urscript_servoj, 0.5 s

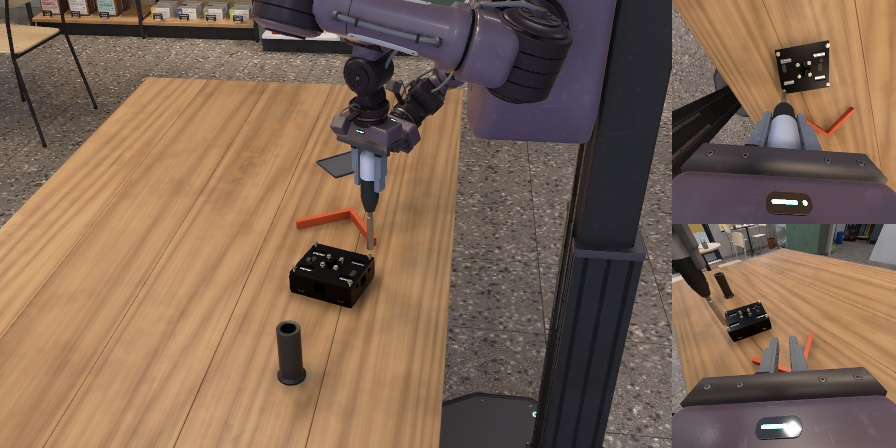R joints 48 88 -117 118 24 20 -134, 343 -222 142, 56 72 -42, 79 -61 0, 14. L joints 106 8 -112 121 -65 4 81, 302 -10 217, 0 0 -100, 86 -51 0, 35. Torso joints 803. Base. Camera 144 1197 896, 15 -83 -53, -99 -16 -3
servoj([0.8391, 1.5392, -2.0505, 2.0541, 0.4239, 0.3411, -2.3366]) # right
rq_move(222) # right
servoj([1.8497, 0.1324, -1.9512, 2.1062, -1.1384, 0.0689, 1.4062]) # left
rq_move(175) # left
set_torso([0.803])
set_base([0.000, 0.000, 0.0000])

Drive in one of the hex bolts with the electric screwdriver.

servoj([0.8383, 1.5381, -2.0512, 2.0524, 0.4264, 0.3427, -2.3355]) # right
servoj([1.8442, 0.1269, -1.9560, 2.1010, -1.1367, 0.0603, 1.4057]) # left
rq_move(255) # left
set_base([0.000, 0.000, 0.0001])
